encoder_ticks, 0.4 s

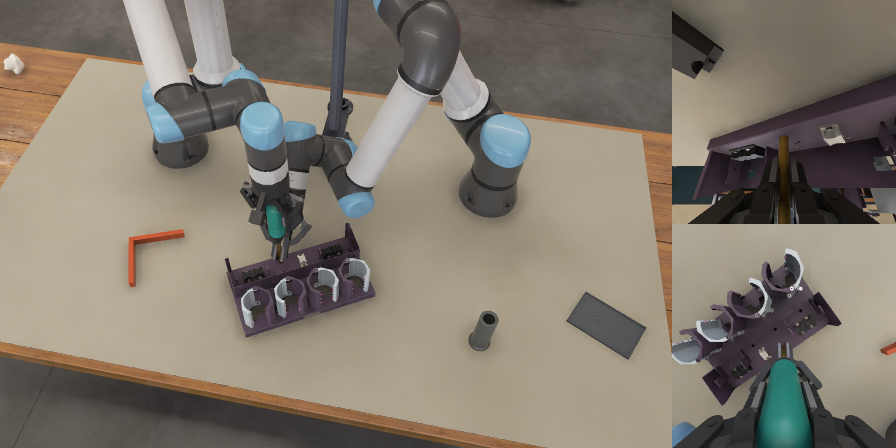R joints 33 0 111 110 89 -142, 377 -55 965, -3 0 -100, -9 -100 0, 36. L joints 58 31 124 185 128 45, 373 -55 822, 73 -2 -68, 3 100 0, 9. Camera 1122 219 2011, -58 -11 -81, -19 98 0
2419,2051,3310,3303,3064,427,36,2707,2400,3455,4157,3502,2564,9

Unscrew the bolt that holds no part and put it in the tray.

2418,2051,3310,3304,3064,427,26,2708,2400,3456,4158,3501,2564,5
